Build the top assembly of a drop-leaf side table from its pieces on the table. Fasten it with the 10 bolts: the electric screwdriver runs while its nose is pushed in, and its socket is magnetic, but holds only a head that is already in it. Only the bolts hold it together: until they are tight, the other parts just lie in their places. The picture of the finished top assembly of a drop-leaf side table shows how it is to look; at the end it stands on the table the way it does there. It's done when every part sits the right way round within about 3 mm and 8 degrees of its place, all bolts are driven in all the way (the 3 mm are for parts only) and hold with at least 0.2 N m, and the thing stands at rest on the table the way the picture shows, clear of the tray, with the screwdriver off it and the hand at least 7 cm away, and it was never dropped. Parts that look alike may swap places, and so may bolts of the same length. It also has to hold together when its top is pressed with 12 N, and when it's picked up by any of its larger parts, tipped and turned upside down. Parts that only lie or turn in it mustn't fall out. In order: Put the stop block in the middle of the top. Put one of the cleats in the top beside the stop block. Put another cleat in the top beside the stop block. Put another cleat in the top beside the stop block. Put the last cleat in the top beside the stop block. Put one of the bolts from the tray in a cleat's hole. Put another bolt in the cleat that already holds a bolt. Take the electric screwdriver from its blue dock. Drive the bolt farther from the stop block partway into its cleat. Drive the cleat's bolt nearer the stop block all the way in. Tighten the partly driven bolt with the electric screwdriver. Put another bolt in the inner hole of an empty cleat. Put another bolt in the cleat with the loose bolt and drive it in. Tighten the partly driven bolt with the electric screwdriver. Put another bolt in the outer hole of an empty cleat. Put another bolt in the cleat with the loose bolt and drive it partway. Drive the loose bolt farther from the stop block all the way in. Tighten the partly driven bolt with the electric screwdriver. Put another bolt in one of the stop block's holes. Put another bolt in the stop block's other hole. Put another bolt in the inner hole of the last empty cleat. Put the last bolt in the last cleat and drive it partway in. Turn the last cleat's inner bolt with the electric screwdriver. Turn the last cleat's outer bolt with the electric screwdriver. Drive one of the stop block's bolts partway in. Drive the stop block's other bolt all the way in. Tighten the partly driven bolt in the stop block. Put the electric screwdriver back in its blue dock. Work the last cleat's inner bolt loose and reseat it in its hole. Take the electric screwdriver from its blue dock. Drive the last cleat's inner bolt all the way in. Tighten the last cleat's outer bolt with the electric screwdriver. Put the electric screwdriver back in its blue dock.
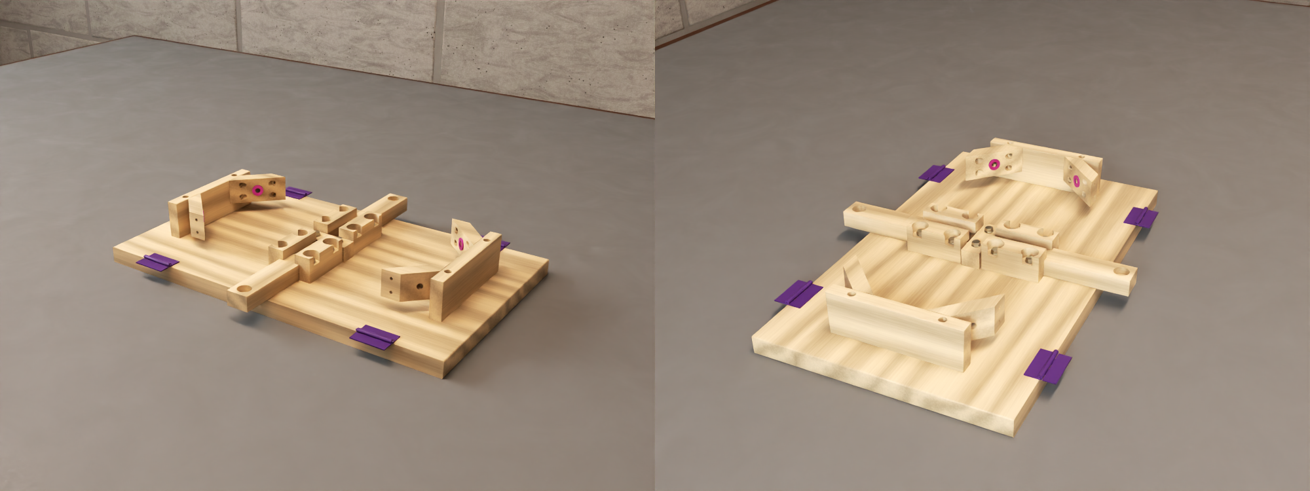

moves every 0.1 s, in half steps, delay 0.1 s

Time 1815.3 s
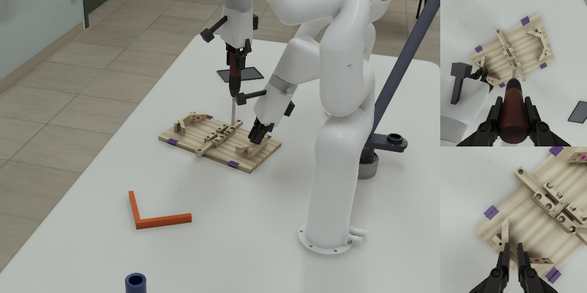C531 R533708614463592491478500598011e619588659 L518664638501600500450500587034e555586541

L500510500
R502512506 L499512498
L497508499
L497506499
hold
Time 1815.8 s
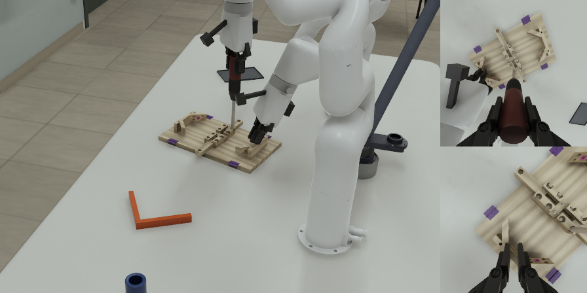C531 R533708613463593491478500598012e619588659 L517667638501600500450500587034e555586541

L500500500
L501500502
L503502501
L502502499
hold
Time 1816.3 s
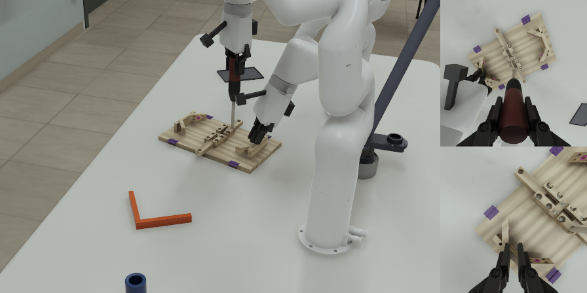C531 R533708613463593491478500598012e619588659 L517668638501600500451500587034e555586541

hold
hold
hold
hold
hold
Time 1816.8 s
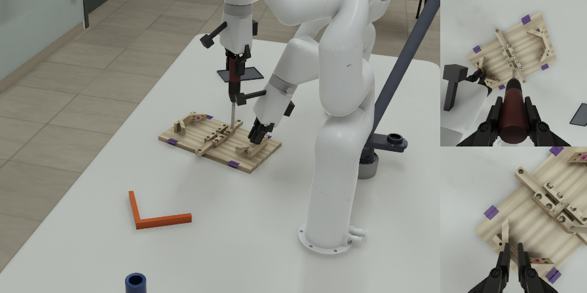C531 R533708613463593491478500598012e619588659 L517668638501600500450500587034e555586541

hold
hold
hold
hold
hold
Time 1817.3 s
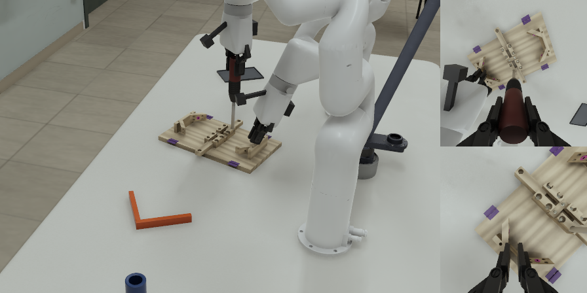C531 R533708613463593491478500598012e619588659 L517668638501600500450500587034e555586541

hold
hold
hold
hold
hold
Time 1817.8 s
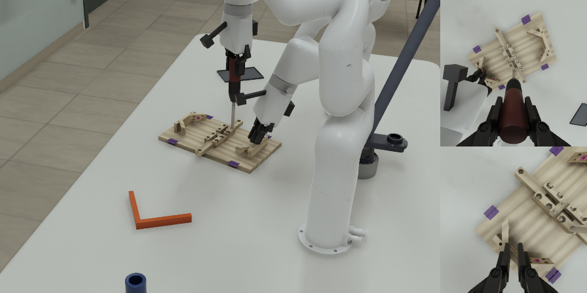C531 R533708613463593491478500598012e619588659 L517668638501600500450500587034e555586541

hold
hold
hold
hold
hold
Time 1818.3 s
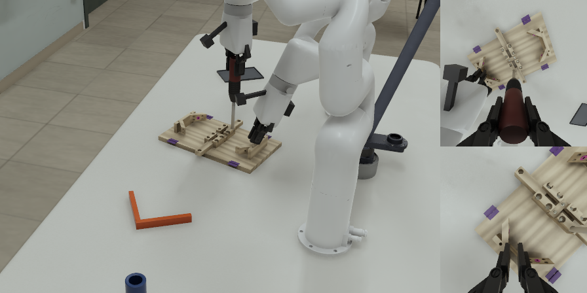C531 R533708613463593491478500598012e619588659 L517668638501600500450500587034e555586541

hold
hold
hold
hold
hold
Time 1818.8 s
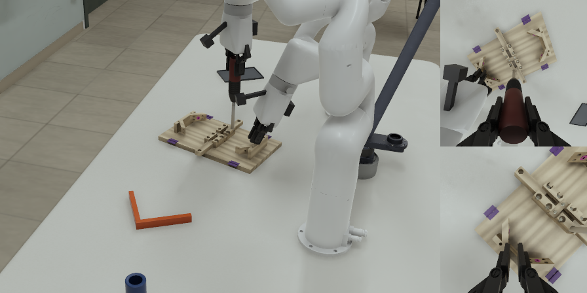C531 R533708613463593491478500598012e619588659 L517668638501600500450500587034e555586541

hold
hold
hold
hold
hold
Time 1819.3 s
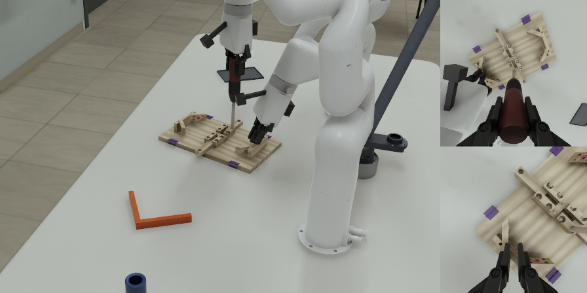C531 R533708613463593491478500598012e619588659 L517668638501600500450500587034e555586541

L499498498
hold
L501500497
L501506497
L503510497
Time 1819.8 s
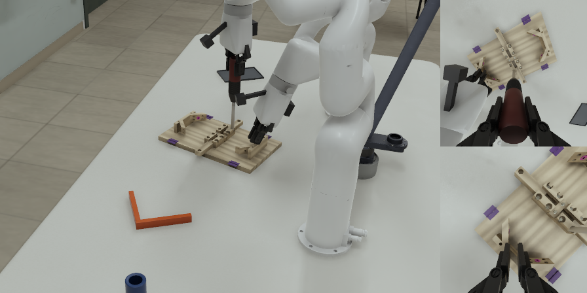C531 R533708613463593491478500598012e619588659 L517668638501600500450500587034e555586540

L501512496
hold
L501512496
L503514495
L503514497
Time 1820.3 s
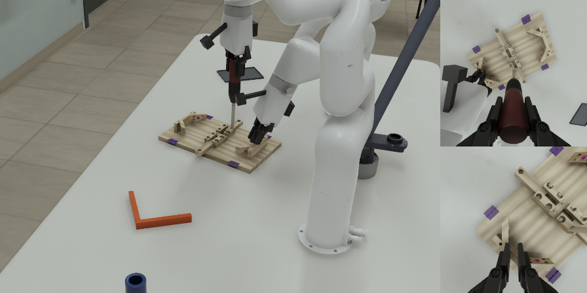C531 R533708613463593491478500598012e619588659 L518669638500600501450499587034e555586540

L503512497
hold
hold
hold
hold
